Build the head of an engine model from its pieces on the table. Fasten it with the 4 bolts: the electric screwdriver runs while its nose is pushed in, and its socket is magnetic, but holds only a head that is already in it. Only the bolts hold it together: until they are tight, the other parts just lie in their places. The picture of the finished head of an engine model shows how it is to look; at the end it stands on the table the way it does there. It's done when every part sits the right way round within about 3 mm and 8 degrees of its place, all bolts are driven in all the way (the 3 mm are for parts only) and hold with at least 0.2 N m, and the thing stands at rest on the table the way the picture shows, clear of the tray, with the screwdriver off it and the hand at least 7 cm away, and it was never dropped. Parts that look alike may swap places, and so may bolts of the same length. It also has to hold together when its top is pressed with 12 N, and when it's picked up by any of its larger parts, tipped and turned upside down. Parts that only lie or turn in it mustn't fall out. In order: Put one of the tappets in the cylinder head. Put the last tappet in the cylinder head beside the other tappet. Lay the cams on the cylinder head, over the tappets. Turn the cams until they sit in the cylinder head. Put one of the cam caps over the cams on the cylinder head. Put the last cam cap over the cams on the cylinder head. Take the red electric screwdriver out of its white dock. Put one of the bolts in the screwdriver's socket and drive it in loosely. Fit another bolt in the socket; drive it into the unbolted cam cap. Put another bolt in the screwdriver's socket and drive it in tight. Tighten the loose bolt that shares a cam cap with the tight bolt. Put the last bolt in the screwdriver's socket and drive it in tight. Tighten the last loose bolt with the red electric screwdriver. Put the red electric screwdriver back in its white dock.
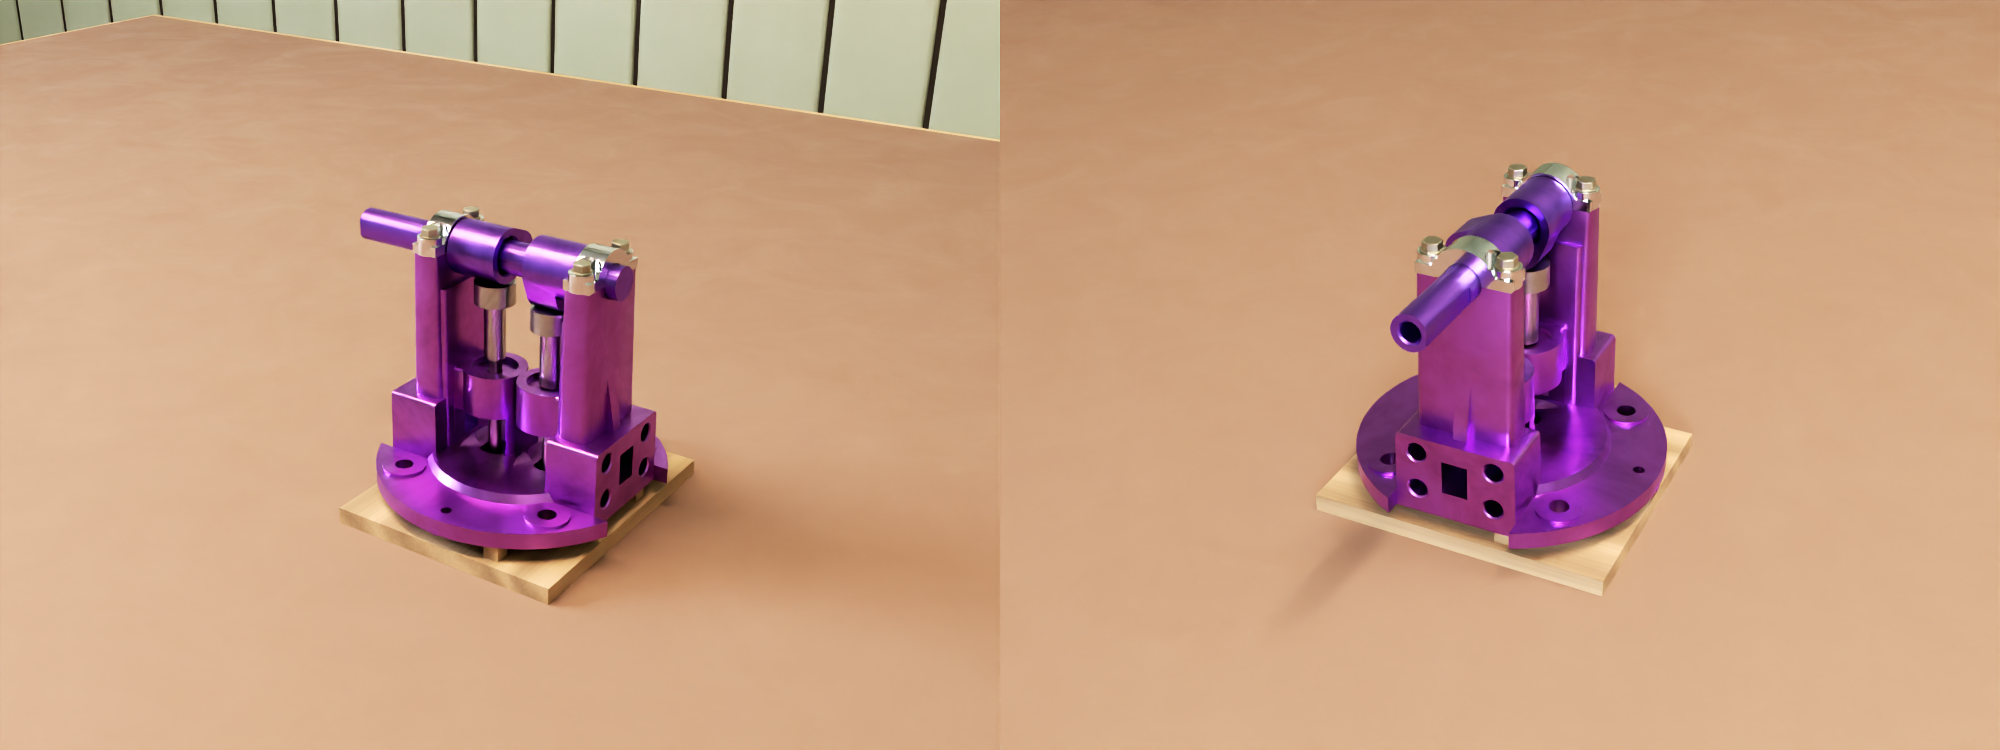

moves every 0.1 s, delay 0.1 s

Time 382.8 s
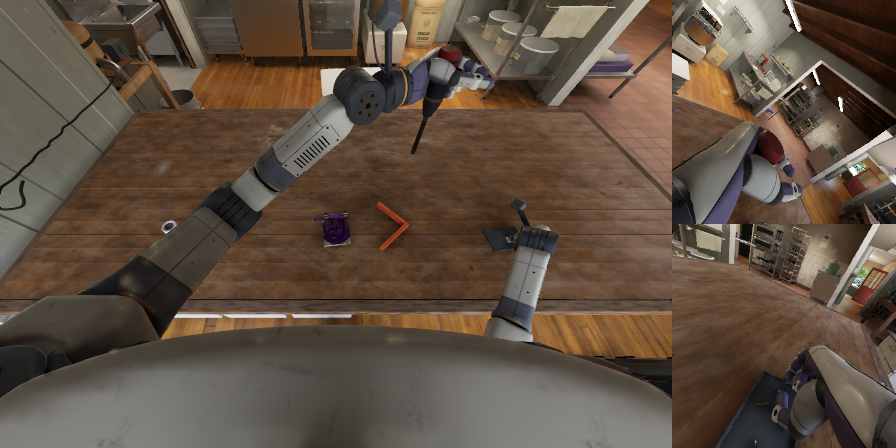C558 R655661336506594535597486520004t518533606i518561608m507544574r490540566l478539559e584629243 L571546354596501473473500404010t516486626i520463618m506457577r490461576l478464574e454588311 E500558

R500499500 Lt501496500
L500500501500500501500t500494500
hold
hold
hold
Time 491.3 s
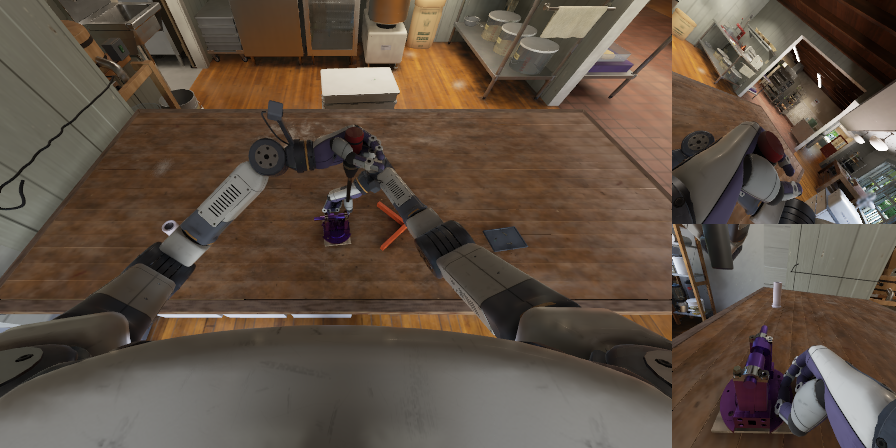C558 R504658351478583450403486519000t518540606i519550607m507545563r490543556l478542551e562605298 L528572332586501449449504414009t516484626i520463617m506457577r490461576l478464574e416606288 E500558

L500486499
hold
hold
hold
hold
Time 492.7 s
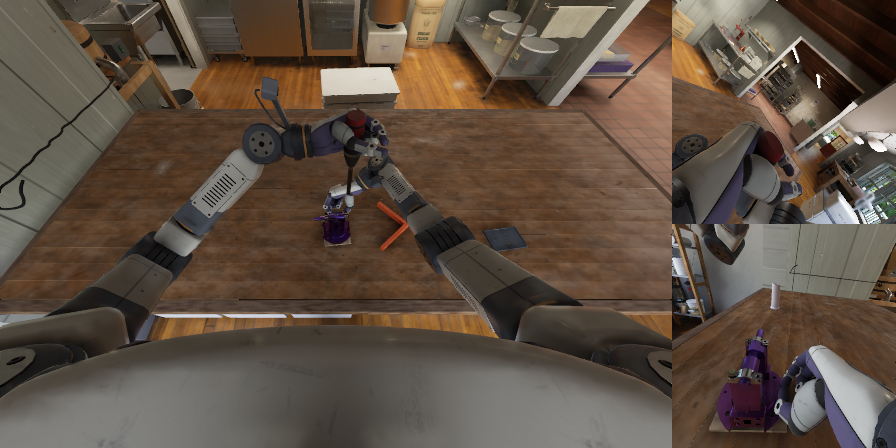C558 R505655354478583450403486519000t518540606i519550607m507545563r490543556l478542551e562602301 L528563332586501449449504414009t516484626i520463617m506457577r490461576l478464574e416603291 E500558

R518475507502506495500t499490500i498514500m500499509r500497508l501497505
R525470503503509493500t499485501i498519501m500499507r500498505l501498507
R531467500504511492500t500485503r500500503
R534465499504512491500t500491502i499508501m500500502r500500502l500500504
R537465497504513491500t500496500m500500504l500500502
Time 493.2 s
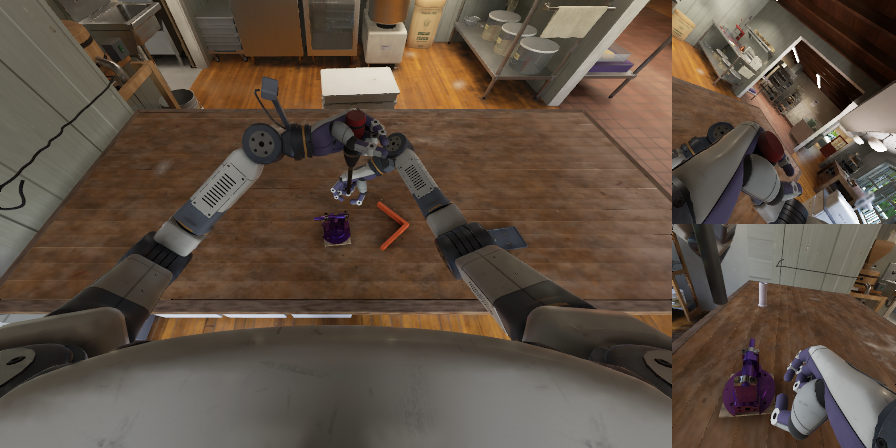C558 R516640357480588456405494531012t517528606i517567607m507544570r490541562l479539558e575605297 L528563332586501449449504414009t516484626i520463617m506457577r490461576l478464574e416603291 E500558

R537466496504513492500r500500502
R539467496505513492500r500500502
R539468495505513492500
R540469494505514492500
R540469493505514493500
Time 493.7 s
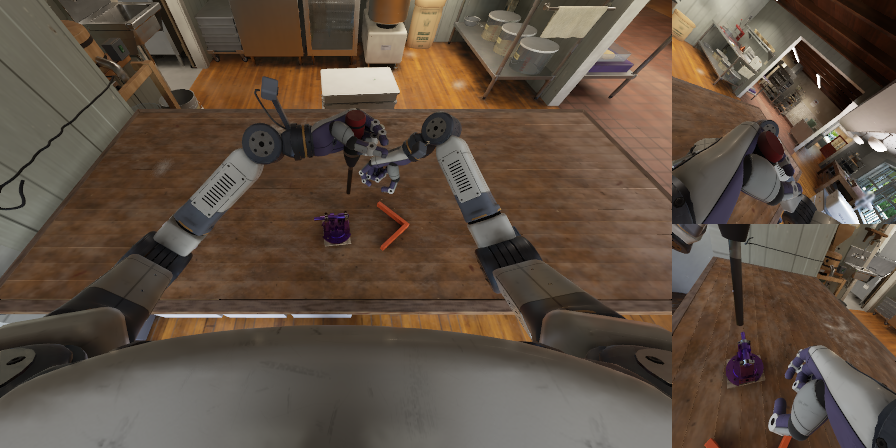C558 R537622356486594469416505554017t517524606i517570608m507544574r490540565l479539559e594605289 L528563332586501449449504414009t516484626i520463617m506457577r490461576l478464574e416603291 E500558

R541470493505514493500
R541470493505514493500
R541471493505514494500
R541471493506514495500
R541471493506514495500
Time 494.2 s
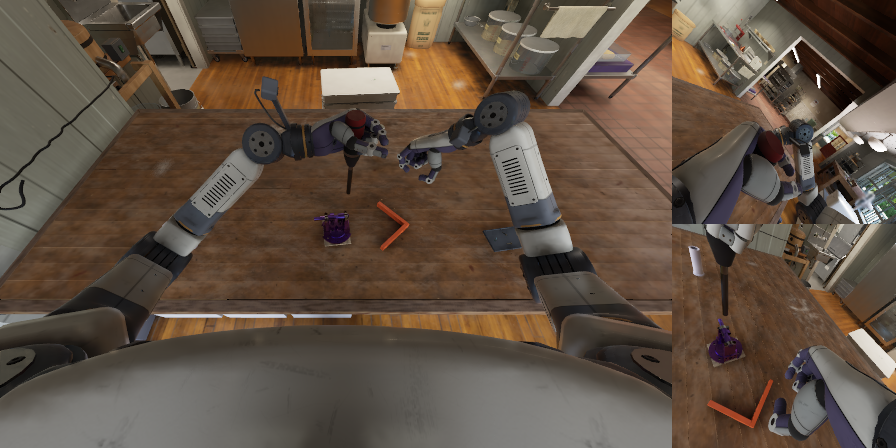C558 R559606352491598482434508575017t517524606i517570608m507544574r490540566l479539560e610600282 L528563332586501449449504414009t516484626i520463617m506457577r490461576l478464574e416603291 E500558

R541470492506515494500
R541472492506515495500
R540473493506514496500
R534476494505512497500
R524482496504509497500
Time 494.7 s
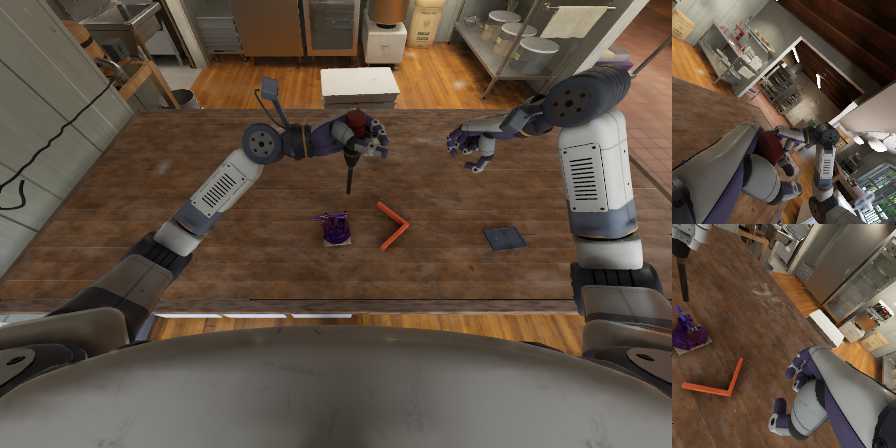C558 R582591349497600496458503591017t517524606i517570608m507544574r490540566l479539560e623593273 L528563332586501449449504414009t516484626i520463617m506457577r490461576l478464574e416603292 E500558

R514489497503505498500
R505496499501502499500
R501499500
hold
hold
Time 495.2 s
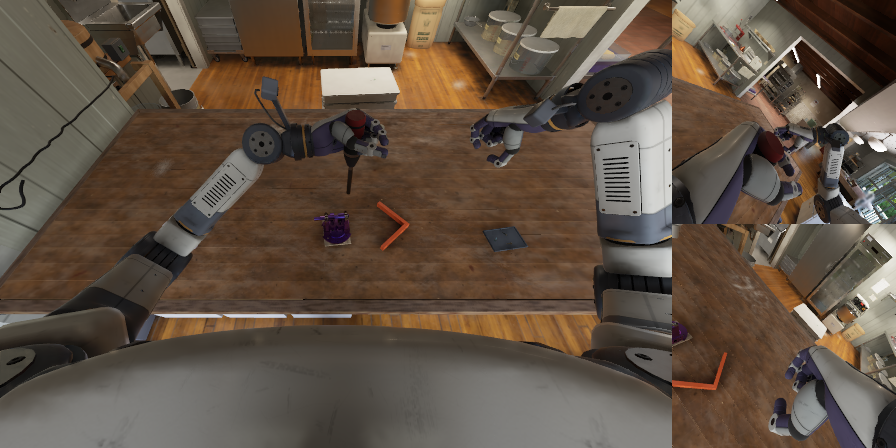C558 R589586348500600500466500594017t517524606i517570608m507544574r490540566l479539560e627590270 L528563332586501449449504414009t516484626i520463617m506457577r490461576l478464574e416603292 E500558

hold
L500499500
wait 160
Rt500504500i500496500
R504504499500502500500t500505500i500495500 L504496501
R508509498500505500500i500495500 L509491503e505492510
R516517497500510500500i501495500 L519482507
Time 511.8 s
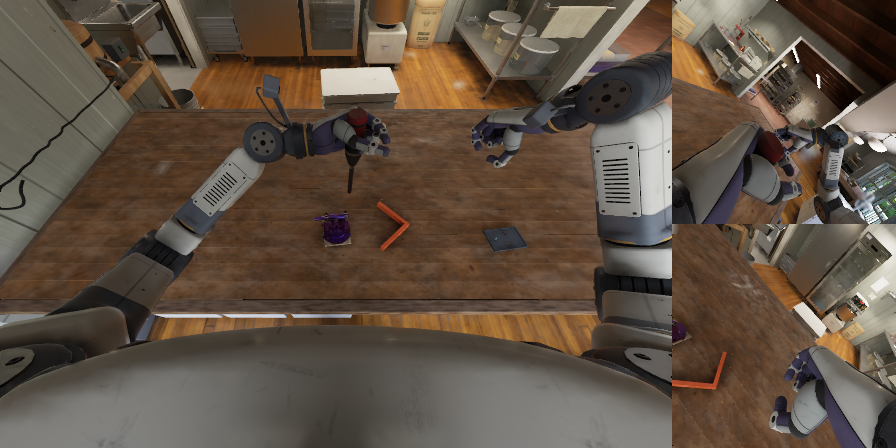C558 R590587348500600500468500595012t517528607i517566608m507544574r490540566l479539560e627590269 L530562332586501449449504414009t516484626i520463617m506457577r490461576l478464574e417603292 E500558

R524524496500514500500 L527474510500500500500
R529529494500517500500t500502500i500497500 L533470512
R531531493500518500500t500502500e502514470 L536470513499500500500
R531532493500518500500t500503500i500499500 L534477513
R532533494500518500500t500500499i500498499 L532486512
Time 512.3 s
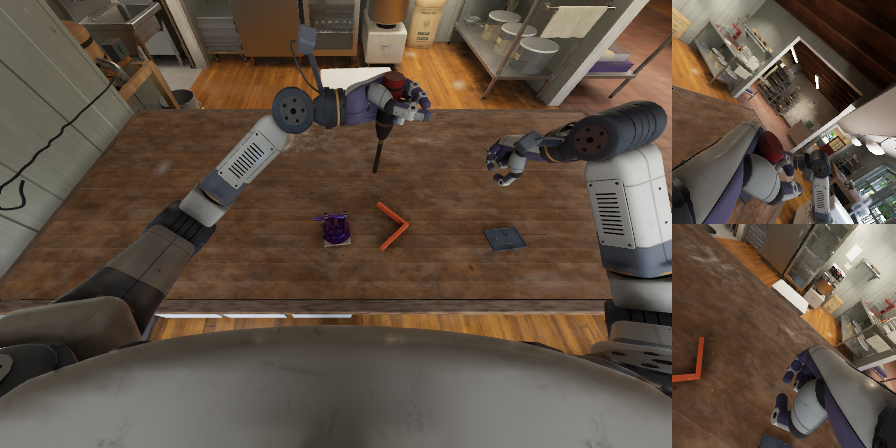C558 R603601345499600500496500600006t517531607i518562608m507544574r490540566l479539560e629595257 L545549338586500449449503414009t516484626i520463617m506457577r490461576l478464574e429594304 E500558

R532533495500518500500t501503498i501495498m500500498r500500498l500500498 L523495509
R531533495500519499500t501506497i501492496m500500497r500500497 L513501505
R530533495500519499500t500500501i500501501m500500501r500500501l500500501 L505503502
R529533495500518499500t500499502r500500502l500500501
R529533494500518499500m499500502
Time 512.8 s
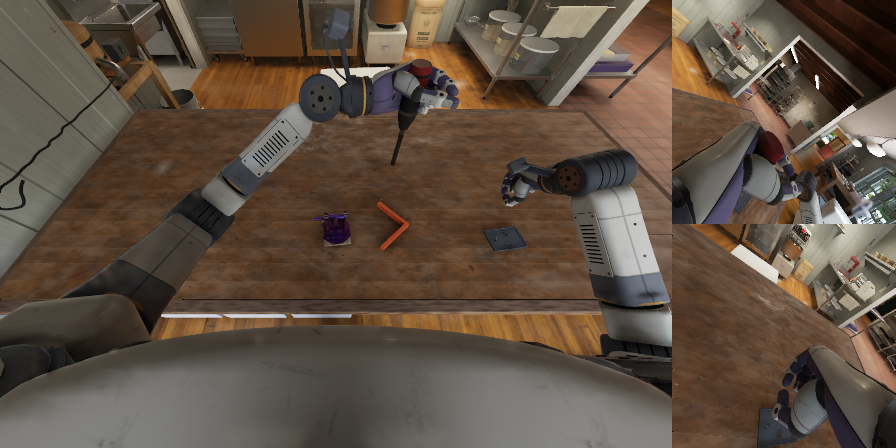C558 R620619342499600500530500595001t518534605i519557607m507544573r490540565l479539559e627602244 L554548342586500449449503414009t516484626i520463617m506457577r490461576l478464574e439591309 E500558

R529534494500518500500 L500499500
R529534495501518500500
R528535495500518499500
R526535494500519499500
R524536495500519499500
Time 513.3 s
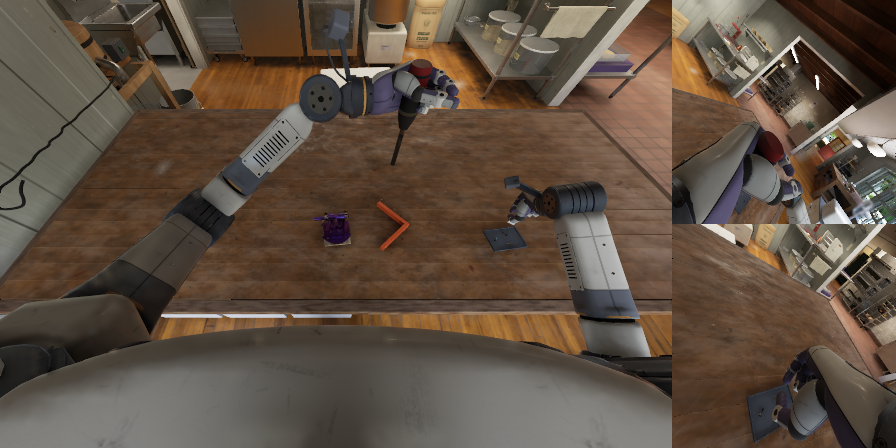C558 R636637339499600500560500580004t518533607i518561608m506544574r490540566l479539559e621608239 L554548342586500449449503414009t516484626i520463617m506457577r490461576l478464574e439591309 E500558

R522537496500518500500
R520536497500517500500
R516533498500514499500
R510527499500509499500
R505519499500505499500
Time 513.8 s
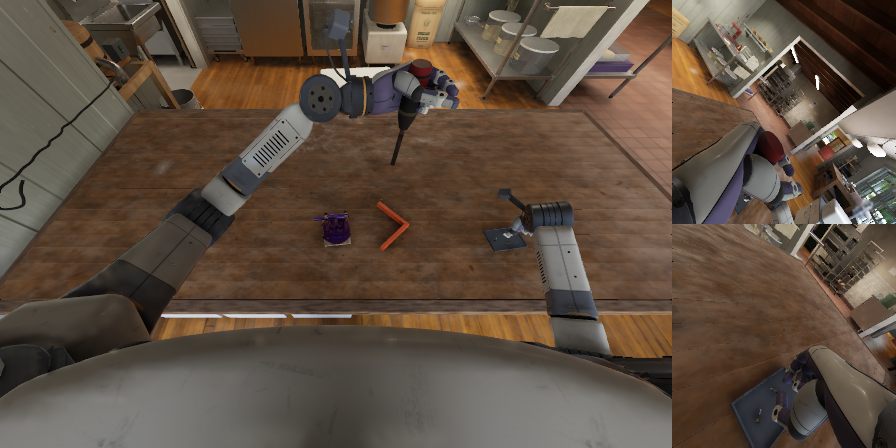C558 R646656338499600500581500559004t518533607i518561608m506544574r490540566l479539559e613615240 L554548342586500449449503414009t516484626i520463617m506457577r490461576l478464574e439591309 E500558

R502511500
hold
hold
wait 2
R500500499
hold
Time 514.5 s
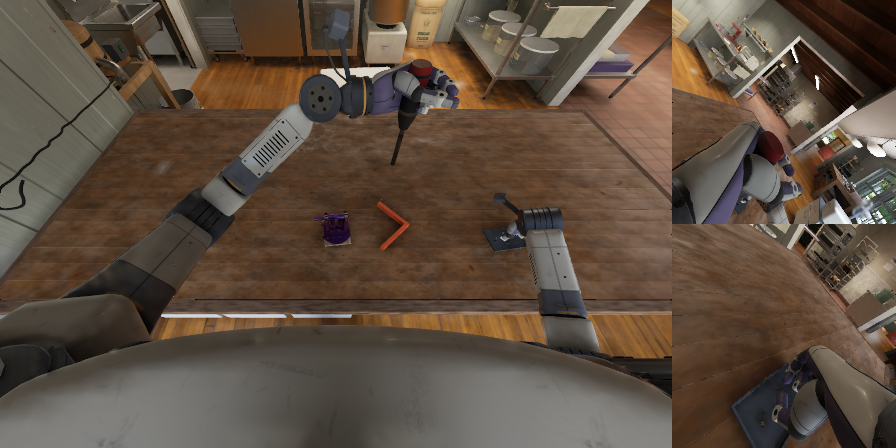C558 R647661338500600501583500556004t518533607i518561608m506544574r490540566l479539559e611616241 L554548342586500449449503414009t516484626i520463617m506457577r490461576l478464574e439591309 E500558

hold
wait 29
R500501500
R500503500500501501500
R500503501
R500503501500501500500
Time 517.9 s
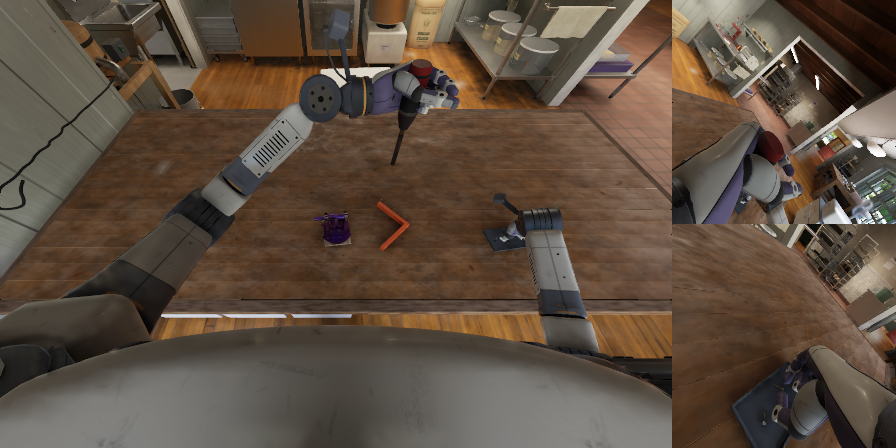C558 R647661337499600500583500556004t518533607i518561608m506544574r490540566l479539559e611616241 L554548342586500449449503414009t516484626i520463617m506457577r490461576l478464574e439591309 E500558

R500503500
hold
R500501499
R500502499
R500502500
